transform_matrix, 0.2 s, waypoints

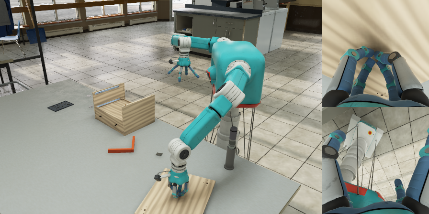R 308 -53 1017, 0 0 -100, -31 -95 0, 123, tips 0 -68 123, 96 0 109, 0 68 123, -96 0 109. L 318 729 785, 0 0 -100, 95 -33 0, 0, tips 0 5 123, 12 0 122, 0 -7 122, -11 0 122. Base. Camera 317 1601 1588, 7 -90 -43, -100 -8 0
right matrix: 0.951 -0.308 0.004 0.308 -0.308 -0.951 0.000 -0.053 0.004 -0.001 -1.000 1.017; gripper: 0.123; thumb: 0.000 -0.068 0.123; index: 0.096 0.000 0.109; middle: 0.000 0.068 0.123; ring: -0.096 0.000 0.109
left matrix: 0.326 0.945 0.003 0.318 0.945 -0.326 -0.002 0.729 -0.001 0.003 -1.000 0.785; gripper: 0.000; thumb: 0.000 0.005 0.123; index: 0.012 0.000 0.122; middle: 0.000 -0.007 0.122; ring: -0.011 0.000 0.122
base: 0.000 0.000 0.000

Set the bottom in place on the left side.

right matrix: 0.951 -0.308 0.004 0.308 -0.308 -0.951 0.001 -0.053 0.004 -0.002 -1.000 1.018; thumb: 0.000 -0.069 0.123; middle: 0.000 0.068 0.124; ring: -0.097 0.000 0.108
left matrix: 0.326 0.945 0.004 0.319 0.945 -0.326 -0.002 0.728 0.000 0.004 -1.000 0.799; thumb: 0.000 -0.009 0.113; index: -0.006 0.000 0.111; middle: 0.000 0.011 0.110; ring: 0.009 0.000 0.110
